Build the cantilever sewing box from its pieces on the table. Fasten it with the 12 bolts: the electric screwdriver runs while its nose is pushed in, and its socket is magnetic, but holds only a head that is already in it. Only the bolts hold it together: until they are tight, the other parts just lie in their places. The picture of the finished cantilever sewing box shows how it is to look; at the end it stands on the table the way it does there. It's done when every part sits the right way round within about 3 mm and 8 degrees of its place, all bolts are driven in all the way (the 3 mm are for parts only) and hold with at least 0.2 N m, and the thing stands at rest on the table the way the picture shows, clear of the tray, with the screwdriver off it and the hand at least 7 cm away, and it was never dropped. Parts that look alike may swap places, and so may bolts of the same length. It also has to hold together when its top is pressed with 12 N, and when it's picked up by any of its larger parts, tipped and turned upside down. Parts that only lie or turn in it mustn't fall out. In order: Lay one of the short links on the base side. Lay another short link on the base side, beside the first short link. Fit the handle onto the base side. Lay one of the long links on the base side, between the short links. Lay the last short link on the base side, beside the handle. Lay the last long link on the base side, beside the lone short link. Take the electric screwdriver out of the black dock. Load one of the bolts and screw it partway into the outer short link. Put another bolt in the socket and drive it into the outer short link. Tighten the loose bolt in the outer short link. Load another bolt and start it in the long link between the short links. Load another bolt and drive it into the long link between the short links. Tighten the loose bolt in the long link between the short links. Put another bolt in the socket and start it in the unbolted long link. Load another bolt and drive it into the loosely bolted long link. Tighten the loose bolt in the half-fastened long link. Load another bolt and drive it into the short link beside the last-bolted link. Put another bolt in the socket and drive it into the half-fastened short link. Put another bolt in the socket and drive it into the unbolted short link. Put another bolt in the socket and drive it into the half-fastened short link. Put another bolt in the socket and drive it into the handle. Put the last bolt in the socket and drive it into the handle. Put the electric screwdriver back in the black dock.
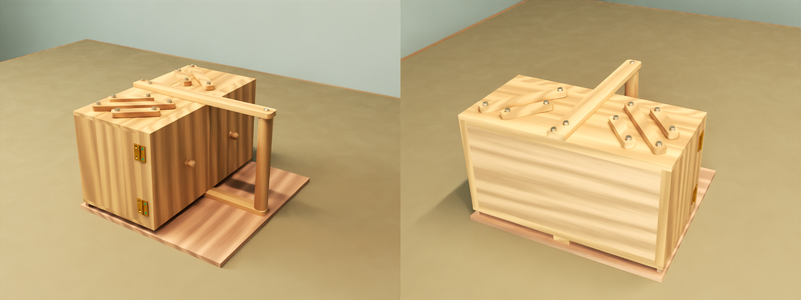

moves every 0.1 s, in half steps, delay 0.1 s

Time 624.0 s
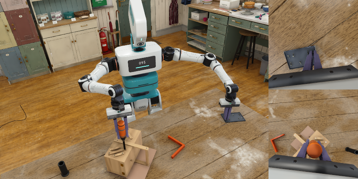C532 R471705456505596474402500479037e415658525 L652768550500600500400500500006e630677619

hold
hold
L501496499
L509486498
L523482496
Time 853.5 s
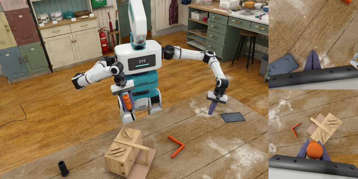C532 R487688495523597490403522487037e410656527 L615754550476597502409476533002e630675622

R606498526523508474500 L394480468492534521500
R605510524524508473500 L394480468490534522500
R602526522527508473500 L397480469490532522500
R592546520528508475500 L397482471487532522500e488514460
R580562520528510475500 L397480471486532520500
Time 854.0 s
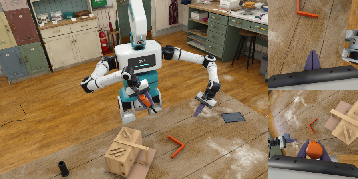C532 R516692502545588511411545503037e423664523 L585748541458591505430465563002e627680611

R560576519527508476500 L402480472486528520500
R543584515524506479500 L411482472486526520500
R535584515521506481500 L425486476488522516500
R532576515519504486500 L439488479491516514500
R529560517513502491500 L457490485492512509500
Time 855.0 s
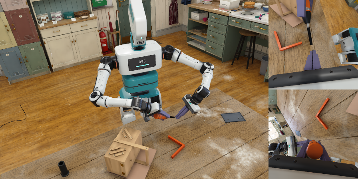C532 R537723511565570530424560525037e427688527 L556742532442581506460465585002e621686599

R500498500
R500498500
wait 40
L497496497
L495490491
L492486488
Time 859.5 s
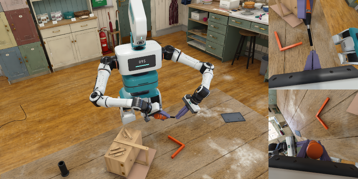C532 R537723511565570530424560525037e427688527 L556741531442581506460465585002e621686598

L489486488
L489490491
L493490493
L495492494
L493494495
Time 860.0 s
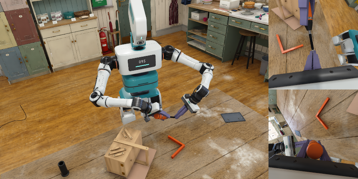C532 R537723511565570530424560525037e427688527 L554738528442581506460465585002e619685595

hold
L495496497
hold
L496496498
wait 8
L493496495
L491494492
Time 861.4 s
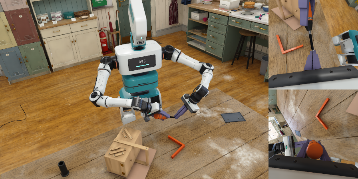C532 R536722511565570530424560525037e427688527 L553738528442581507460465585002e619685594

L488490492
L488490492
L495494497
L503500503
L503500503
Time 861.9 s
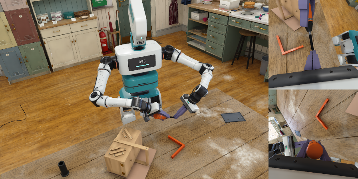C532 R536722511565570530424560525037e427688527 L553738528443582507460465585001e619685594

hold
hold
hold
hold
hold
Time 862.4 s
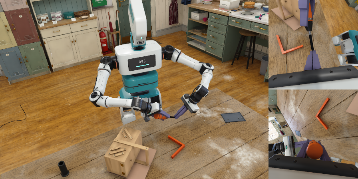C532 R536722511565569530424560525037e427688527 L553738528442581506460465585001e619685595

hold
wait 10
L495496497
L492494494
L489492491
L488490489
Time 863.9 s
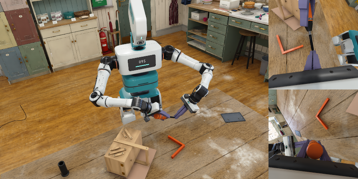C532 R536722511565570530424560525037e427688527 L553738528442581507460465585002e619685594

L493494495
L504500504
L505502506
hold
hold
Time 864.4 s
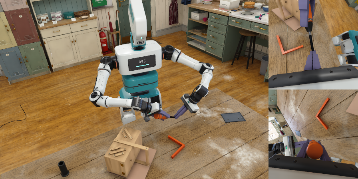C532 R537723511565570530424560525037e427688527 L553738528442581506460465585001e619685595

hold
hold
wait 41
L499500499500500500519
hold
hold
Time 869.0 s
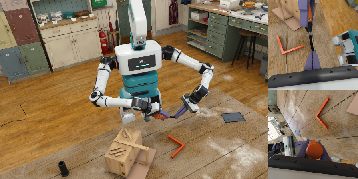C532 R536723511565570530424560525037e427688527 L553738528442581506460465585001e619685594

L500500500
hold
hold
L504502504
L519504512
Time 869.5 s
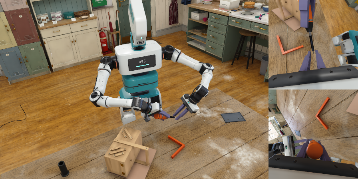C532 R537723511565570530424560525037e427688527 L553738528442581506460465585020e619685595

L536508519501496499500
L550510520510484496500
R499494499 L556508517520472493500
R489480491496498504500 L550508511526462490500
R478462485488498508500 L545510508528456489500
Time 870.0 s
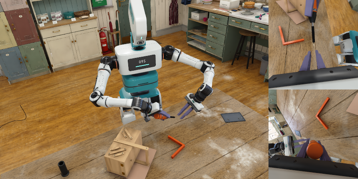C532 R536722511565570530424560525037e427687526 L564740532444583506446458574020e623683602

R467442478484498512500 L544508507529454488500
R456430472479496516500e484436485 L544506507529452488500
R441434461476494518500 L544508507528452489500e511484512
R431448452475494520500 L542508508528452489503
R422460446475494520500 L542506505525452489500
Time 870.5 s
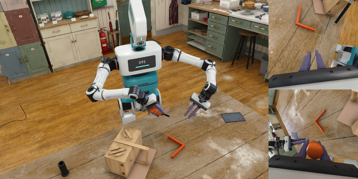C532 R524706503553583518416552511037e423671523 L577743534450587505418451529020e626679605

R418470444476494518500 L544510507525452489500
R414478440478494520500 L544508507525452489500
R411484440478494520500 L544508507525450489503
R411486440478494520500 L544508507522450489496
R411486440480492520500 L544508507522450489500
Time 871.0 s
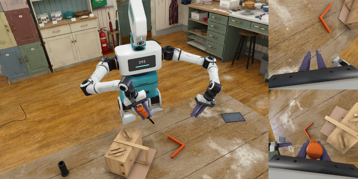C532 R501700487537593500407537496037e415662525 L589745536457590504412459476023e627677608

R413490438482492522500 L545508508522450489500
R413492438479494521500 L546508507520450490505
R413490441479494521500 L545508505519448491500
R413484444482494522500 L542506505519448488500
R419480449483494520500 L544506507519448488500
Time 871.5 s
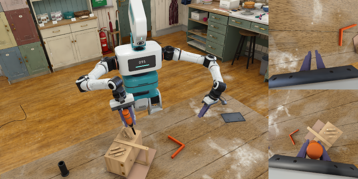C532 R477698470518597484403516484037e410657527 L602747538464593503432476430018e628676611

R430480455485494519500 L544508507518448490500
R450496465489496515500 L544508507515448490500
R469512477492498509500 L542508505515448490500
R485520489 L542508505515448490500
R496516496 L542508505515446490500
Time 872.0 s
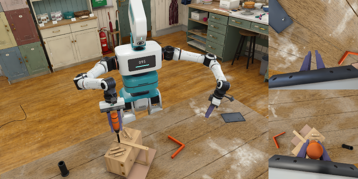C532 R462698460506596474402500479037e407656528 L614750540472596503474495404018e629675613

L544506507513446491500
R501500501 L544506507512446489500
L544506507512446489500e502490506
L544506507510446491500
L545506508508446491500
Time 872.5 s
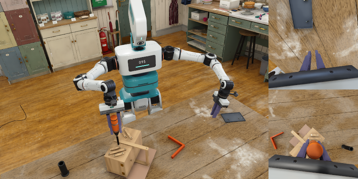C532 R462700459506596474402500479037e407657528 L626751542480598502526507404018e629673614

L545506508508446491500
L545506508508446491500
L544506507508446491500
L544508507508446491500
L544508507506446492503
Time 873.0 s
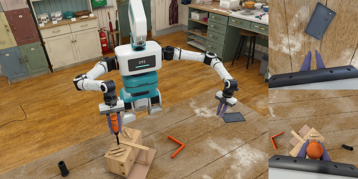C532 R462699459506596474402500479037e407657528 L638753544488599501571509430018e630673615

L544506507503444492500
L545506508502444490500
L544508507502446490496
L542508508503448492500
L539512508502452493500
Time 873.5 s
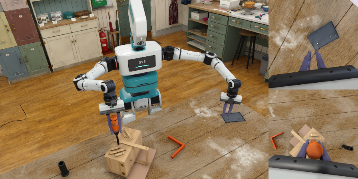C532 R462699459506596474402500479037e407657528 L650755547496600500597504476021e630673616

L534518505500456494506
L524528503500468494500
L515536502499482496500
L508534500
L503524500500498500500
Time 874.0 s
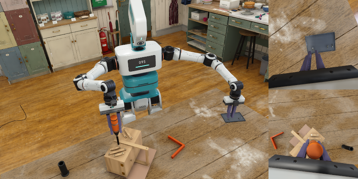C532 R462699459506596474402500479037e407657528 L657762548500600500600500507017e629676614

hold
hold
L500500500
hold
hold
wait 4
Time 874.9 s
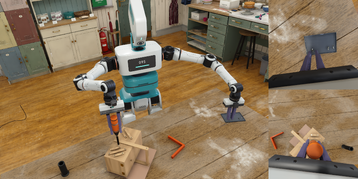C532 R462699459506596474402500479037e407657528 L657764548500600500600500507017e629677614

hold
hold
hold
hold
hold
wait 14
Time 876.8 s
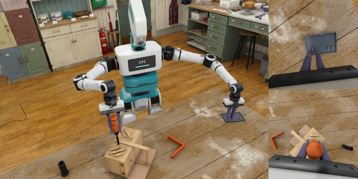C532 R462699459506596474402500479037e407657528 L657764548500600500600500507017e629677614

hold
hold
hold
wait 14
R500498503
R500504503
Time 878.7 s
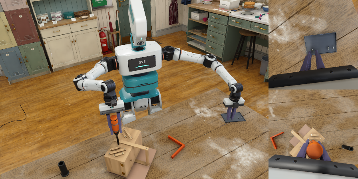C532 R462699460506596474402500479037e407657528 L657764548500600500600500507017e629677614

R500510503
R500510503
R500508500
R500504500
R501502501
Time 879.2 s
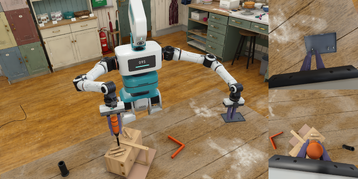C532 R462702460506596474402500479037e407658528 L657764548500600500600500507017e629677614

R501500501
R500500500
R500502500
R500502500
R500500500
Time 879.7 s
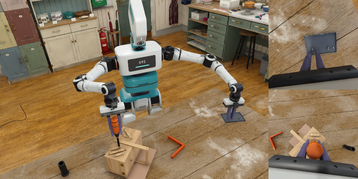C532 R463703460506596474402500479037e406659528 L657764548500600500600500507017e629677614

hold
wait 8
R499500501
hold
R499500501
hold
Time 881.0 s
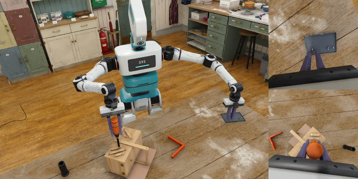C532 R462704460506596474402501479037e406659528 L657764548500600500600500507017e629677614

R500500500
R501500501
R501500501
hold
R500500500
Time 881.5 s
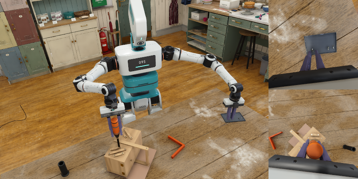C532 R462704460506596474402500479037e406659528 L657764548500600500600500507017e629677614

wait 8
R500504500
R500508500
R500510500
R500510500
R500510500
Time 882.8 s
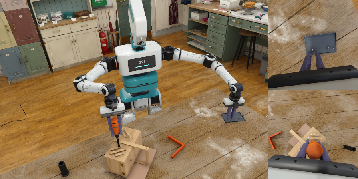C532 R463705460506596474402500479037e406660528 L657764548500600500600500507017e629677614

R500512500
hold
hold
R500512500
hold
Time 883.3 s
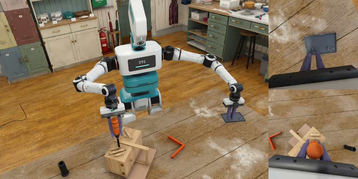C532 R463705460506596474402500479037e406660528 L657764548500600500600500507017e629677614

hold
hold
R500512500
hold
R500512500
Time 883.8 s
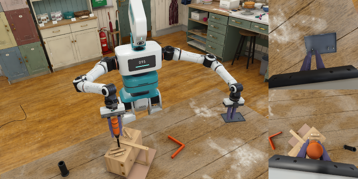C532 R462706460506596473402500479037e406660528 L657764548500600500600500507017e629677614

hold
R500514500
hold
hold
hold
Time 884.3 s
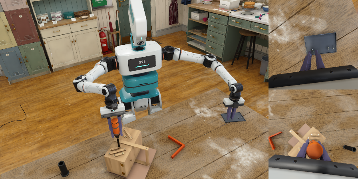C532 R463706460506596473402500479037e406660528 L657764548500600500600500507017e629677614

hold
hold
hold
hold
hold
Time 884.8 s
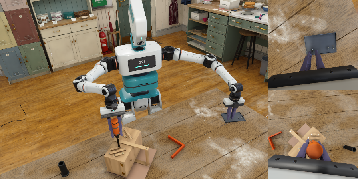C532 R463706460506596473402500479037e406660528 L657764548500600500600500507017e629677614

R500514500
hold
hold
hold
hold
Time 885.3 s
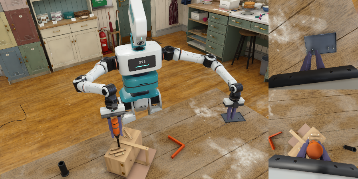C532 R463706460506596473402500479037e406660528 L657764548500600500600500507017e629677614

hold
hold
hold
R500514500
hold
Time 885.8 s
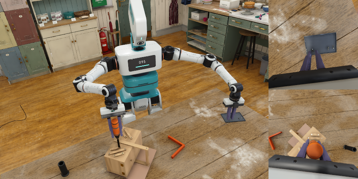C532 R463706460506596473402500479037e406660528 L657764548500600500600500507017e629677614

hold
hold
hold
R500514500
hold
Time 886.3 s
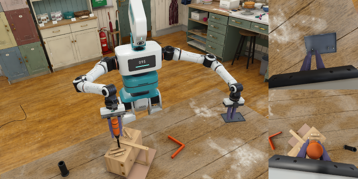C532 R463707460506596473402500479037e406660528 L657764548500600500600500507017e629677614

hold
R499514499
hold
hold
hold
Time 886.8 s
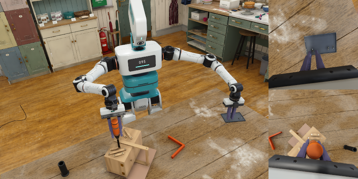C532 R462707460506596474402501479037e406660528 L657764548500600500600500507017e629677614

hold
hold
R500514500
hold
hold
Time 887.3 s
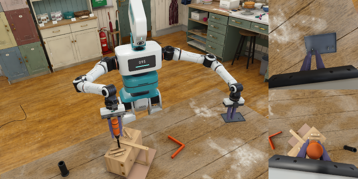C532 R463707460506596473402500479037e406661528 L657764548500600500600500507017e629677614

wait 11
L500500500500498500500
L500500500500490500500
L497500497500482500500
L492500491500486500500e494520500
L493500493500490500500e490546504
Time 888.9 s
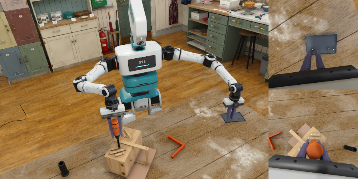C532 R463707460506596473402500479037e405660528 L657764547500600499599500516017e628679614

L501500501501488499500e485558508
L502496493500492497500e479566500
L502496493499492499500e472570493
L502504509500486500500e468568494
L503504513501486501500e475548496
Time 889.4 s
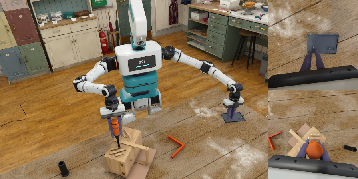C532 R463707460506596474402500479037e405660528 L656764547500600499597500525017e622696614

L502502506501488499500e483528493
L500498497501486499500e481528488
R500516500 L499496496500480500500e462546472
L500498500500472500500e448556460
L500502503501470499500e447546459
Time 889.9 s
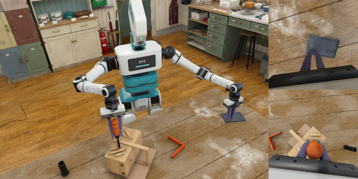C532 R463707460506596473402500479037e405660528 L656763548500600499592500540017e613707608

L499500501501472499500e453532459
L500500500501478499500e468518467
L501500499501488499500
L501500499500494500500e494502490
L501500499
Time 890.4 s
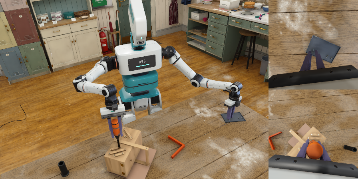C532 R463707460506596473402500479037e405660528 L656764549500600499582500558017e606712602

hold
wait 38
L499500499500500500494
hold
hold
L500502500501500501504
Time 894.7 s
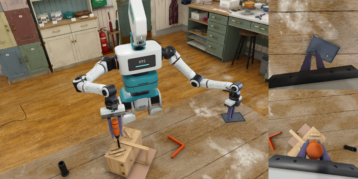C532 R463707460506596473402500479037e405660528 L656763549500600499581501558017e606712602

hold
L501500499
hold
hold
hold
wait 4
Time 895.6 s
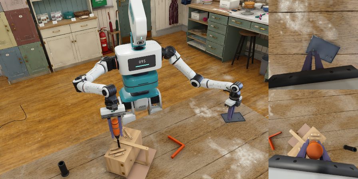C532 R463707460506596473402500479037e405660528 L657764549499600499581501558011e606712601

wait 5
L499504499
L499508499
L499512499
L499512499
L499514499
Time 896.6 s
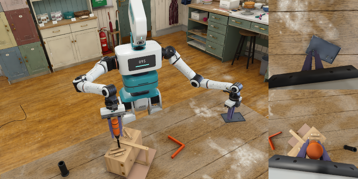C532 R463707460506596473402500479037e405660528 L656766549499600499581501558011e606712601

L499514499
L499514499
L499512499
L499512499
L499516499
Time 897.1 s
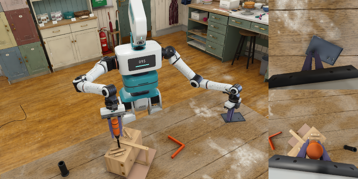C532 R463707460506596473402500479037e405660528 L656768549499600499581501558011e605713602

L499520499501500499500
L499518499
L499522499
R501516499 L497526497
L497528497500500500497
